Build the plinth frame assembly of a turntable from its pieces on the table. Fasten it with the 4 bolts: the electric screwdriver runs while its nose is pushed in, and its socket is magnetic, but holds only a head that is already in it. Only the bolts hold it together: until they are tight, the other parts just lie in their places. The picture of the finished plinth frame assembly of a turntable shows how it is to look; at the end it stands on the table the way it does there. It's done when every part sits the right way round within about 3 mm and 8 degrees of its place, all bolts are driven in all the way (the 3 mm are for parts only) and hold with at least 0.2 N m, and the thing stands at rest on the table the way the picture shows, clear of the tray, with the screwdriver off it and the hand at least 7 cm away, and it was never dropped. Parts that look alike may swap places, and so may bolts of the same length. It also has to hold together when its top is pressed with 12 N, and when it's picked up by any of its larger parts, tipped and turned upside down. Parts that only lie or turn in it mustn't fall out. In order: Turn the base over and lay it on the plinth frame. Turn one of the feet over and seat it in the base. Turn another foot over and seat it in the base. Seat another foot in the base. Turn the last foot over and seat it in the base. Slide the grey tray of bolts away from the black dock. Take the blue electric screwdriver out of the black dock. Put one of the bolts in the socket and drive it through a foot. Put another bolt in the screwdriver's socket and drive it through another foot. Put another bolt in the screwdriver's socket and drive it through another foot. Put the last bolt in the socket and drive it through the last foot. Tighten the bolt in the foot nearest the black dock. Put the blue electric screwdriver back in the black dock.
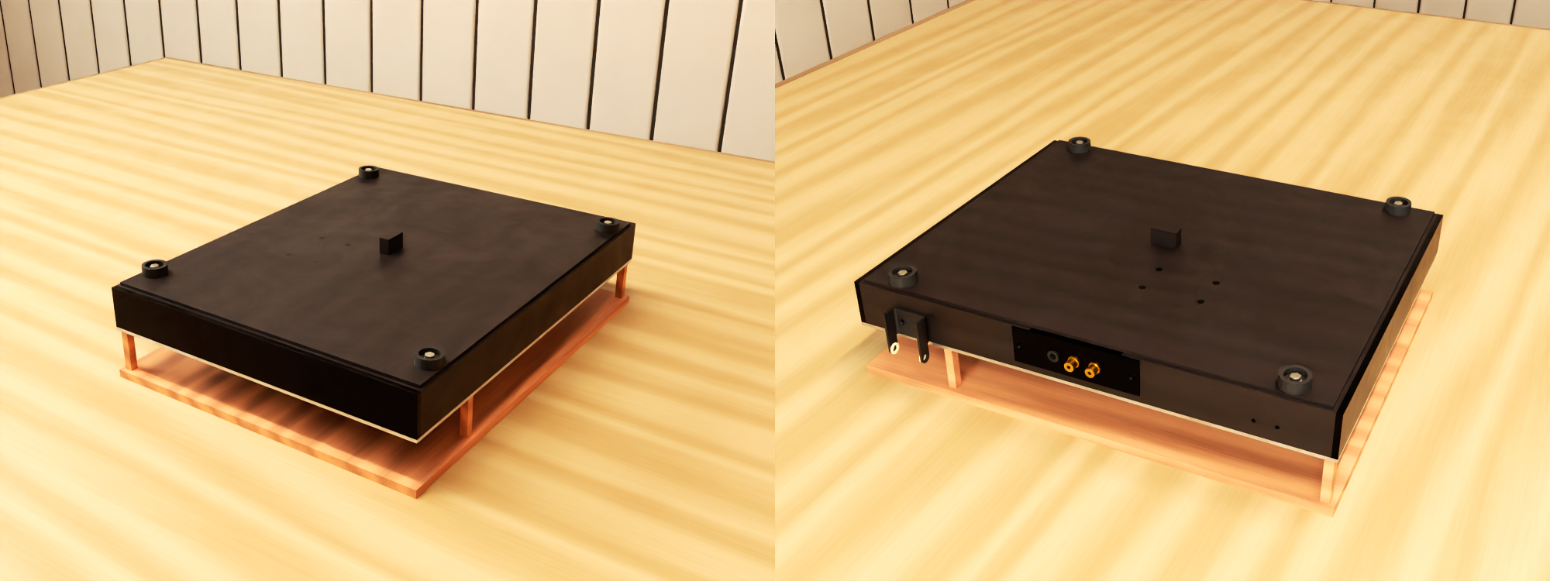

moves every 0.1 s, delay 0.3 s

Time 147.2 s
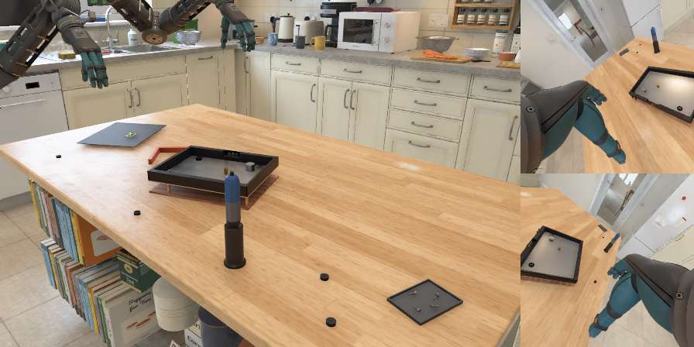C522 R381549544500600500569500428096t515488623i521606624m504606625r487607622e293556551 L473535621500600500431500572096t515512623i521394624m504394625r487393622e393524687

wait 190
B500500503
B500500508
B500500513
B500500518
B500499524
B500499530
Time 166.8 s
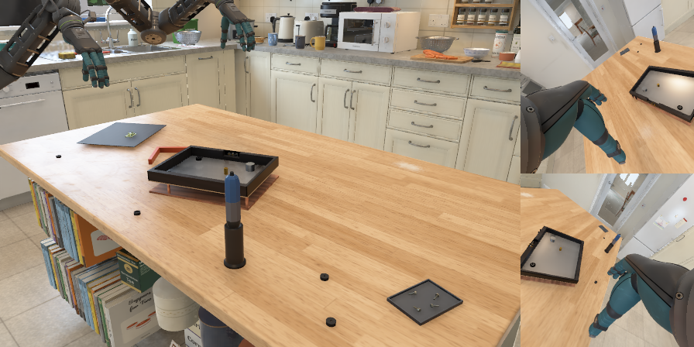C522 R382549545500600500570500428096t515488623i521606624m504606625r487607622e293556551 L473535622500600500430500572096t515512623i521394624m504394625r487393622e392524688

B500499535
B500499539
B500499544
B500499549
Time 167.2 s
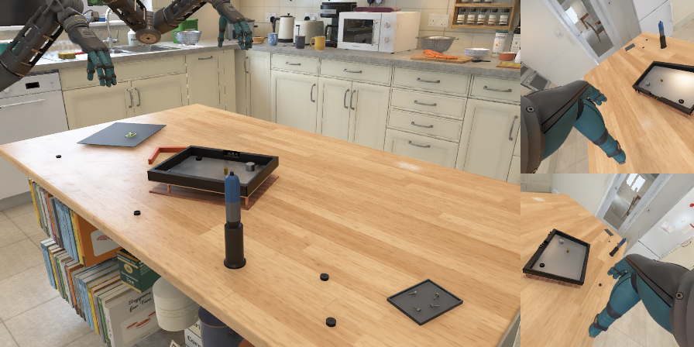C522 R385549550500600500575500434096t515488623i521606624m504606625r487607622e296556549 L470535634500600500425500566096t515512623i521394624m504394625r487393622e385524693

B500499554
B500498558
B499498562
B499498566
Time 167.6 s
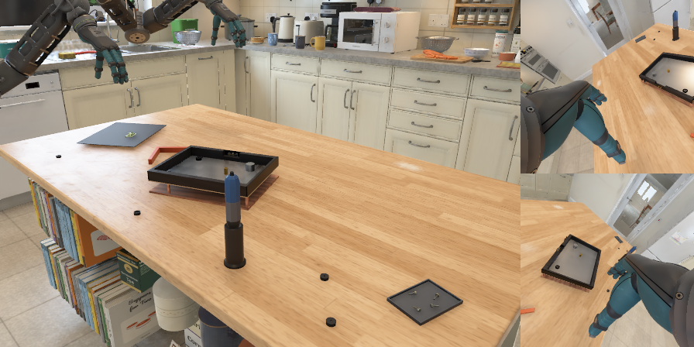C522 R389549559500600500583500444096t515488623i521606624m504606625r487607622e301556547 L463535653500600500417500556096t515512623i521394624m504394625r487393622e372524700

B500498570
B500498573
B499498576
B498497579
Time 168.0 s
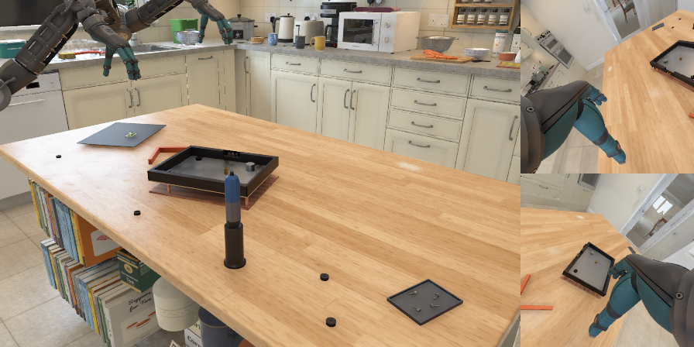C522 R392549570500600500591500458096t515488623i521606624m504606625r487607622e308556544 L451535675500600500409500542096t515512623i521394624m504394625r487393622e351524708

B498497582
B498497585
B498497587
B498497588
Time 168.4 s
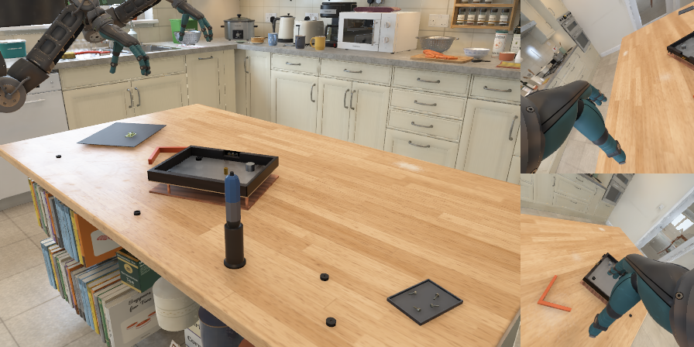C522 R394549589500600500598500481096t515488623i521606624m504606625r487607622e317556543 L425535704500600500402500519096t515512623i521394624m504394625r487393622e324524712

B498497589
B497498591
B497498592
B497497592
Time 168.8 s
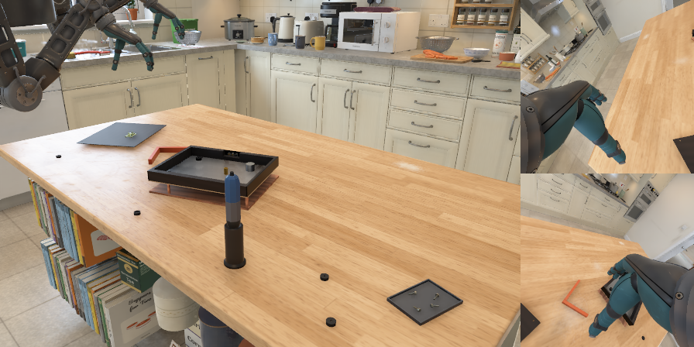C522 R390549607500600500600500505096t515488623i521606624m504606625r487607622e327556544 L393535727500600500400500495096t515512623i521394624m504394625r487393622e293524709

B497497592
B496498593
B496499592
B496499591
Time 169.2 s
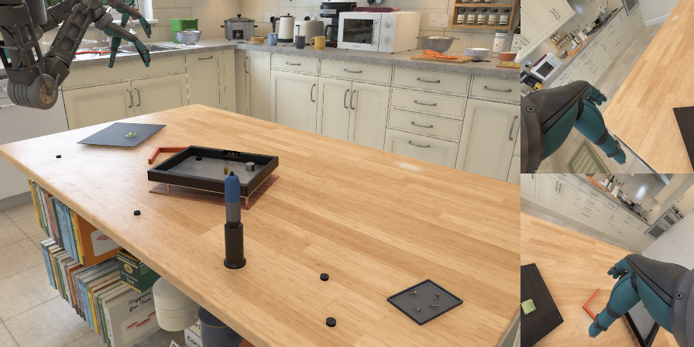C522 R383549623500600500596500528096t515488623i521606624m504606625r487607622e337556548 L358535740500600500404500472096t515512623i521394624m504394625r487393622e261524699

B497499590
B497499589
B497499587
B497500585
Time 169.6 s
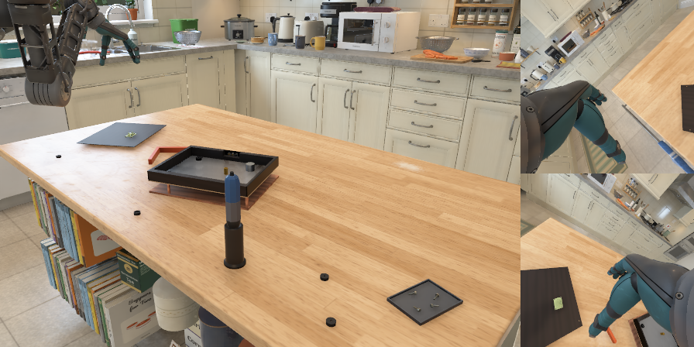C522 R368549641500600500584500555096t515488623i521606624m504606625r487607622e345556554 L310535746500600500416500445096t515512623i521394624m504394625r487393622e233524681

B497500582
B497500580
B497500577
B497500574
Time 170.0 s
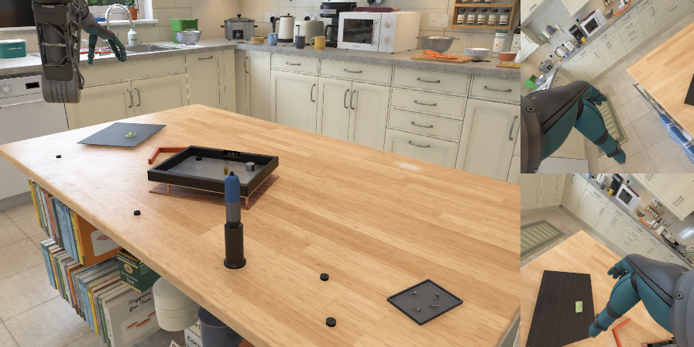C522 R352549652500600500568500573096t515488623i521606624m504606625r487607622e350556563 L270535739500600500432500427096t515512623i521394624m504394625r487393622e211524658

B497500570
B498501567
B499501563
B499500559
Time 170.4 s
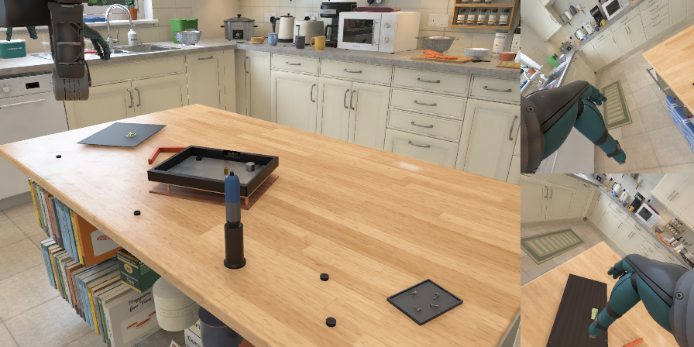C522 R337549658500600500553500585096t515488623i521606624m504606625r487607622e353556571 L240535728500600500447500415096t515512623i521394624m504394625r487393622e196524633

B498500554
B498501550
B499501545
B500500540
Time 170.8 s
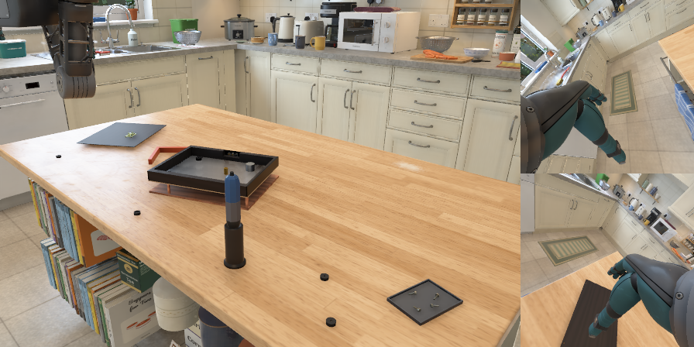C522 R321549662500600500535500594096t515488623i521606624m504606625r487607622e354556579 L212535711500600500466500406096t515512623i521394624m504394625r487393622e188524611

B500500535
B499500530
B499501525
B500501519
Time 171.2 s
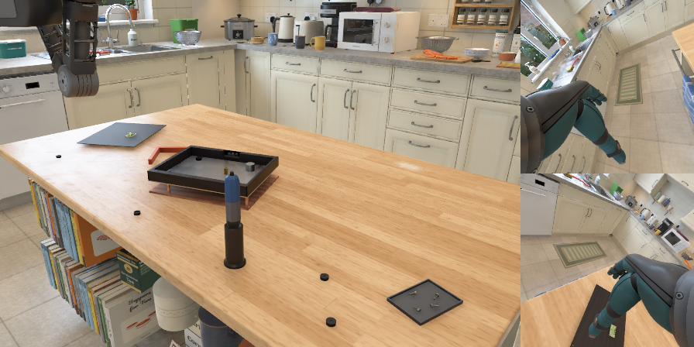C522 R311549662500600500523500597096t515488623i521606624m504606625r487607622e354556584 L197535698500600500477500403096t515512623i521394624m504394625r487393622e185524595

B500500514
B500499509
hold
hold
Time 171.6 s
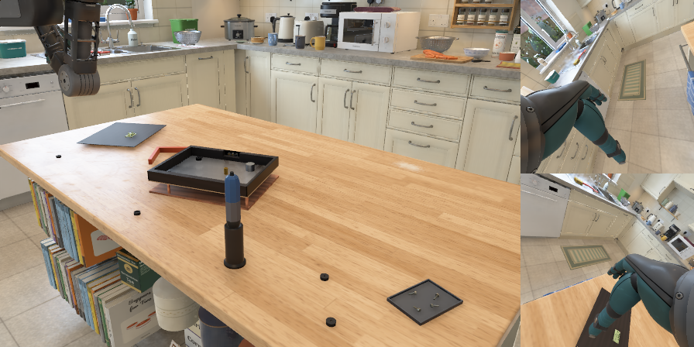C522 R305549662500600500516500599096t515488623i521606624m504606625r487607622e353556588 L189535690500600500484500401096t515512623i521394624m504394625r487393622e184524586

hold
hold
hold
hold
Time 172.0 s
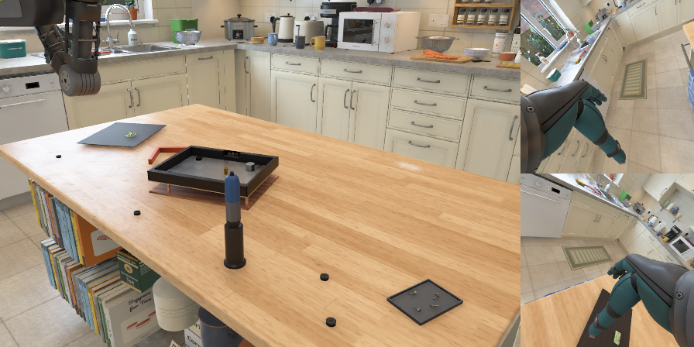C522 R305549662500600500515500599096t515488623i521606624m504606625r487607622e354556588 L188535689500600500485500401096t515512623i521394624m504394625r487393622e185524584

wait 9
Li499500500m500508500r500503501
Li497500500m500530494r500525500
Li495500500m501553474r501555484
Li495500500m502550454r502558458
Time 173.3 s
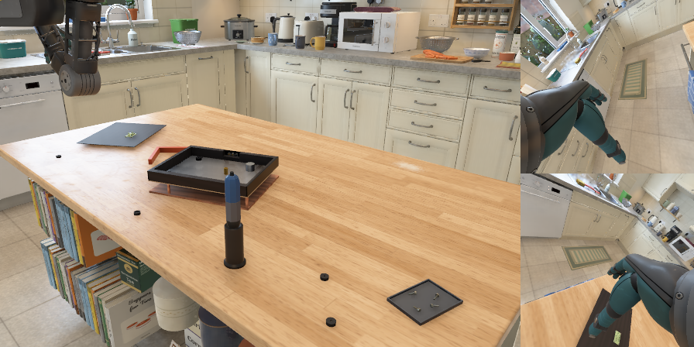C522 R305549662500600500515500599096t515488623i521606624m504606625r487607622e354556588 L188535689500600500485500401096t515512623i521394624m504394625r487393622e185524584

Lm502528458r502536447
Lr501510465
Lr501501485
Lm500501498r501500495
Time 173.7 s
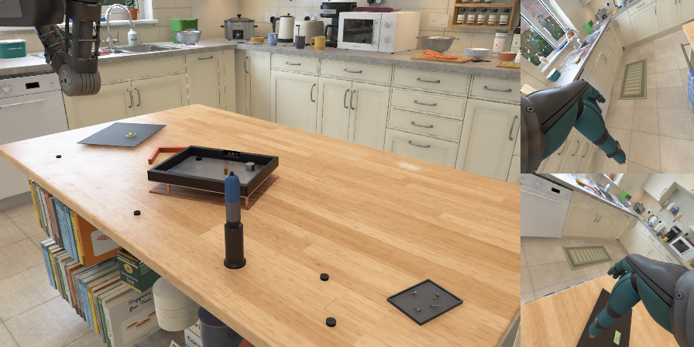C522 R305549662500600500515500599096t515488623i521606624m504606625r487607622e354556588 L188535689500600500485500401073t515512623i516395624m505453589r489456592e185524584

hold
hold
hold
hold
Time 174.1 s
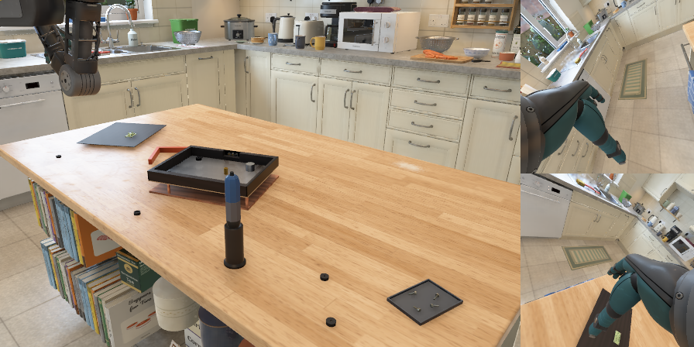C522 R305549662500600500515500599096t515488623i521606624m504606625r487607622e354556588 L188535689500600500485500401071t515512623i515395624m506456575r490459566e185524584

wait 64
R500500501t500501500i500499500 L501500501t500495502i500510502
R502502505501499500500m500499500e506501504 L505502503t500488501i500517498
R505504511502497501500t500502501i500498501m500497500r500498500e514502509 L510504507t500488501i500516496
R512507519503494502500i500499500m500498500e529503518 L518507514t500489498i500513487
R518509527503492503500t500503501i500497501m500496500r500496500e535503517 L524510521t500490493i501512485
R524513535504490503500 L532513528t500488486i501510489
R527516538505489504500t500504501i500496501m500495500r500495500e545499509 L536517531t500489485i501510495
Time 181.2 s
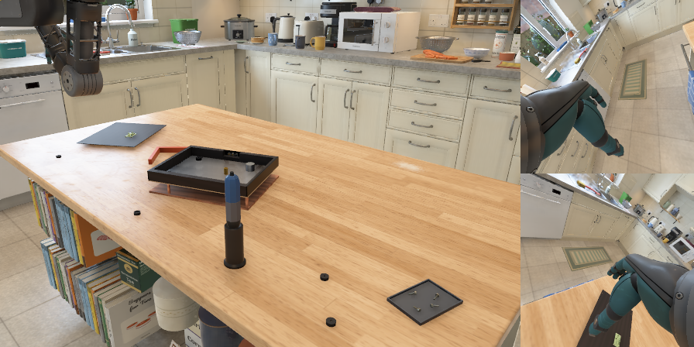C522 R305549663500600501514499599096t515489623i521604624m504606625r487607622e356556590 L189535689500600500485500401055t515504625i515409624m506457574r490459566e184524585

R528518540507487505500t500506501i500496501m500499500e562494518 L539520532501501500500t501489489i501508499
R531517541507487505500t500512502i500493501m500498500r500495500e566490520 L540521531t501489495
R532517541507486505500t500521502i500489501m500496500 L541520530t500495499i500501499
R532518539507486505500t500521501i500488501m500494500r500496500 L540519530t500498499i501505498m500500499r500500499
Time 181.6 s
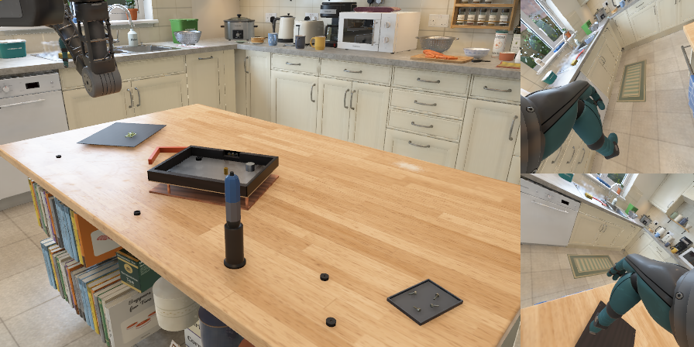C522 R314554677495600506500494600093t515492624i521601626m504601625r488601622e371557596 L202541700500600499485499401030t516487612i516426608m506457574r490459566e181521593

R533521535507485505500t501522499i499488501m500493501r500497500 L541519528t501495498i502510497m500500497r500500497
R535524531507485506500t501513498i500491500m500494500r500496500 L543521526t501489496i502514495e512511536
R535524527508484506500t501514496i500488498m500488499r500495500 L545523524501501499500t501490497i501508497m500500497r500500497
R535523522508484506500t499484499i501504498m500494500r500493500 L546524523t500502501i498491503m500500502r500500503
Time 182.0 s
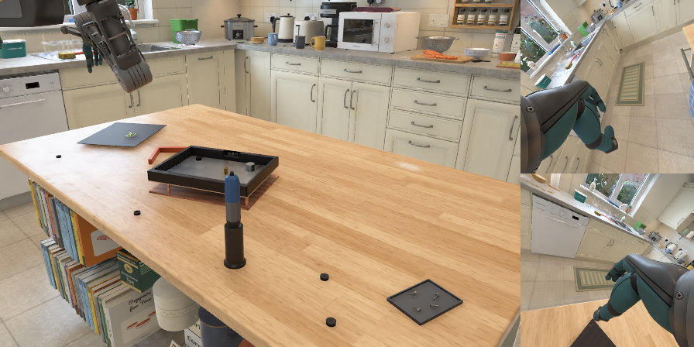C522 R326561694487598514481484597065t515513627i521589627m504596625r488596622e394553601 L218549713500600500484500401018t516478607i517432607m506457574r490459566e178518607

R534522516508483506500m500498500 L545523521t500506503
R533522510508483506500t499486500i500504499m500497500r500492500 L545523517
R532522502508485505500t500496500i500499500m500497500r500496500 L543522512501501500500
R531522497507486505500t500501500i500499500m500499500r500499500e525480495 L540520508m500500501
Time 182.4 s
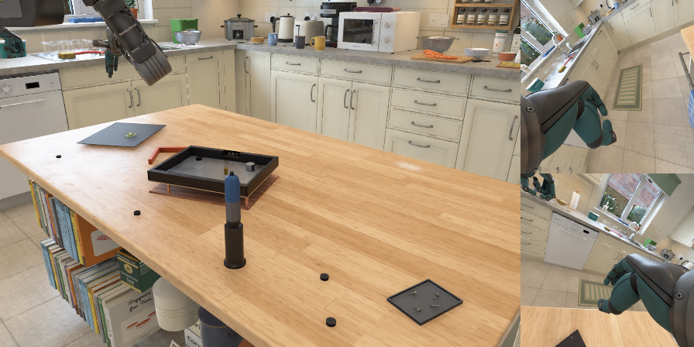C522 R339570705476595520462472588041t516526624i521578626m504585625r488590622e410546601 L236558723500600500483500401005t517469604i519441604m506457571r490459563e185524621

R530522491506486505500t500503500i500498500m500499500r500497500e514490489 L539519505
R530521486506486505500t500509500i500495500m500498500 L540520503
R532521480507486505500t501514498i500492499m500496499r500496500 L542522499
R532521473507485506500t501519497i500489499m500494499 L544524495501501500500
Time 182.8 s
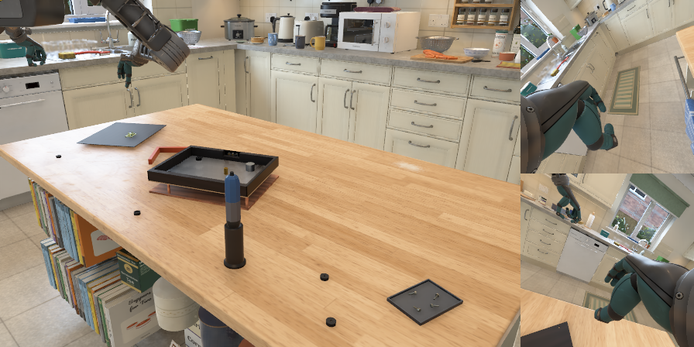C522 R352579707465591523446460575057t515511625i521583625m504583625r488584622e424536600 L253567729500600501483501402015t517475607i517432607m506457574r490459566e198534630

R531522467507485506500t500495500i500502500m500498500 L544526490
R530522463507485505500i500505501 L544527485
R528521461507485505500 L544526481
R526519460507485504500 L544524479
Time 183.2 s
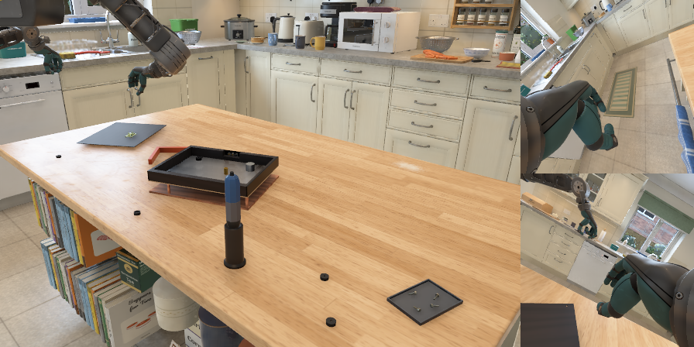C522 R364587700454586523436450559037t516525623i521574625m504579624r488580622e425537593 L271576729500600501482501402015t517475607i517432607m506457574r490459566e209541633

R525518459507486504500 L542523477501501500500
R526518458506487504500 L541523473
R525519457505488504500 L540522469
R522519461504489503500e503497497 L538520467
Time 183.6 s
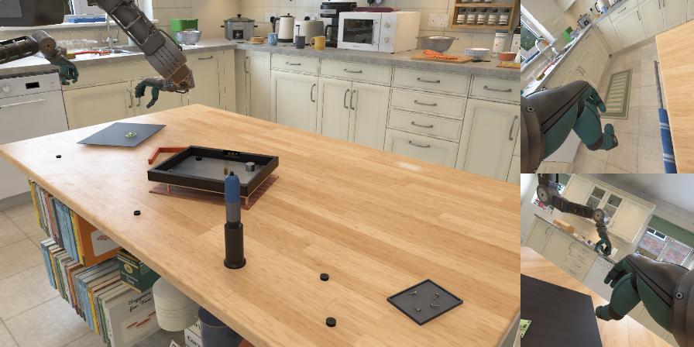C522 R376595684444580521430440539049t515515624i521579626m504579625r488580622e423539585 L289586722500600502482502402015t517475607i517432607m506457574r490459566e220547631

R517519468504490502500 L536519465
R512520477503493502500 L534520464500501500500
R507519485501495501500 L533520462
R502515493 L531519461e515507482
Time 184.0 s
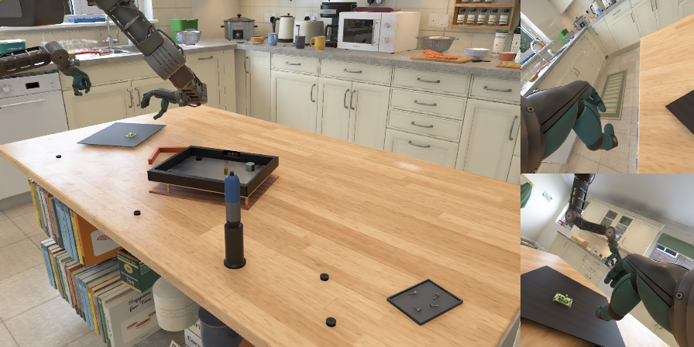C522 R385601669437575518429434524050t515514624i521579626m504579625r488580622e423539581 L303594711500600503481503402015t517475607i517432607m506457574r490459566e230552626

R500509499 L531518461
R500504501 L530518463
R500501501 L530519463500501499500
L528520465
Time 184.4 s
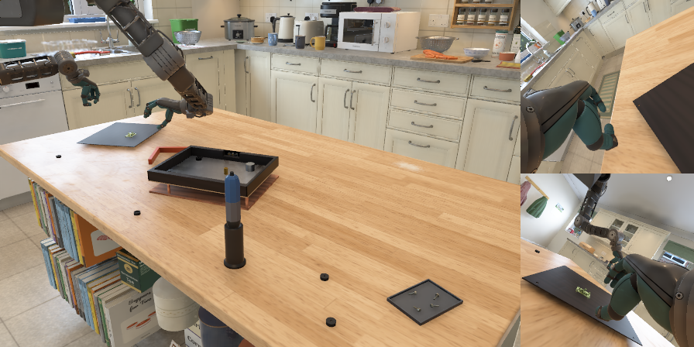C522 R389609660433573515429432515050t515514624i521579626m504579625r488580622e422540584 L317602696500600503480503402015t517475607i517432607m506457574r490459566e237555618

L524522467
L519521475
L513517484
L506512492
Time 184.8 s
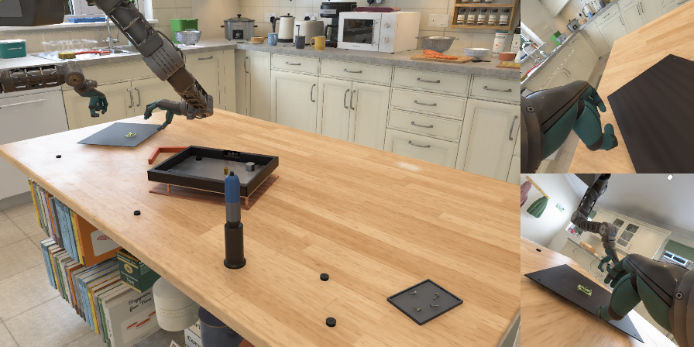C522 R389611660434573514428432515050t515514624i521579626m504579625r488580622e421541584 L331611679501600503479503402015t517475607i517432607m506457574r490459566e244557611

L501507497
L499504499
Le498500503
hold
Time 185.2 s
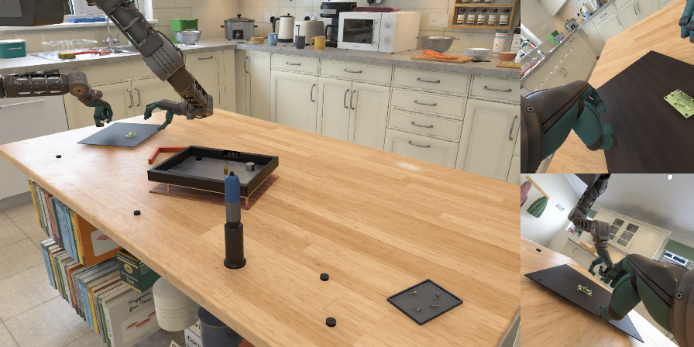C522 R389611660434573514428432515050t515514624i521579626m504579625r488580622e421541584 L337618672501600503479503402015t517475607i517432607m506457574r490459566e249558607

hold
hold
hold
hold
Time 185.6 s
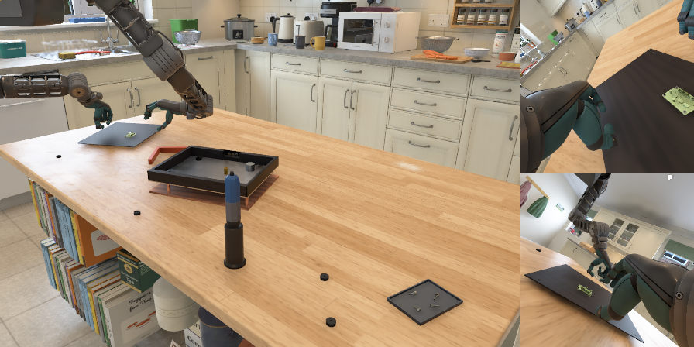C522 R389611660434573514428432515050t515514624i521579626m504579625r488580622e421541584 L336619671501600503479503402015t517475607i517432607m506457574r490459566e248558607

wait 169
R499501500 L500502501
R497502501 L499504501
R495505502 L498507501
R494507502 L497511501
R494509502 L498512501
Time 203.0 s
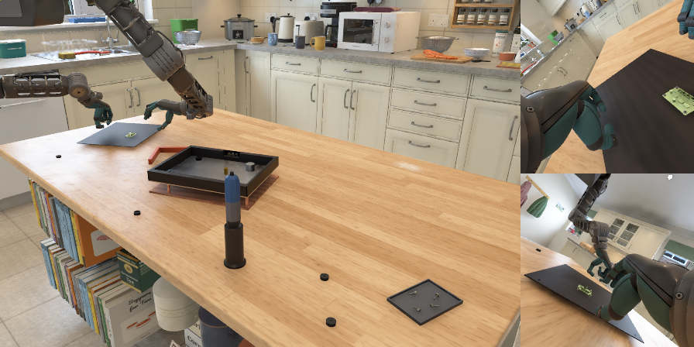C522 R389611660434573514428432515050t515514624i521579626m504579625r488580622e421541584 L336619672501600503479503402015t517475607i517432607m506457574r490459566e248558607

R494510502500499500500 L499511501
R495509502 L499508500
R495507502 L499506501
R497506501 L500504500
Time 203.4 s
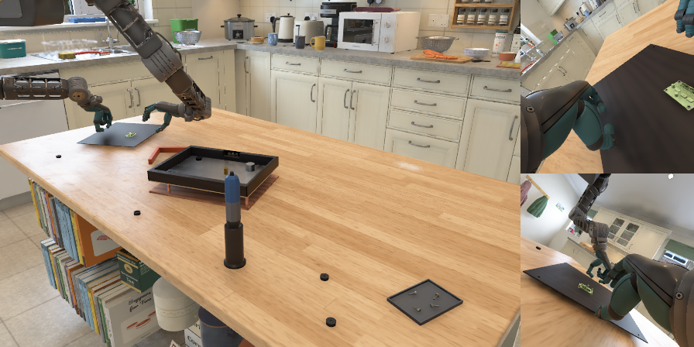C522 R387613661434573514428432515050t515514624i521579626m504579625r488580622e419542586 L335623672501600503479503402015t517475607i517432607m506457574r490459566e248558608

R499505500
R501504500 L501501500
R501503500
L500500500
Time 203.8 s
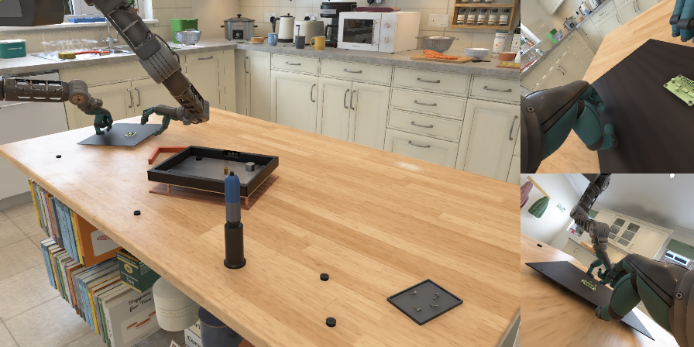C522 R385616662433573514428432515050t515514624i521579626m504579625r488580622e417544589 L335625672501600503479503402015t517475607i517432607m506457574r490459566e249558608

hold
hold
R500500500
hold
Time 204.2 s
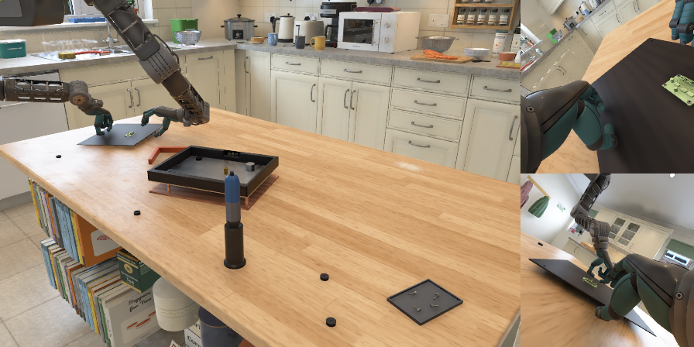C522 R385618662433573514428432515050t515514624i521579626m504579625r488580622e417544590 L336626672501600503479503402015t517475607i517432607m506457574r490459566e249558608

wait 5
L500501500
L500502500
L500502500
L500502500
L500503499
L500503499
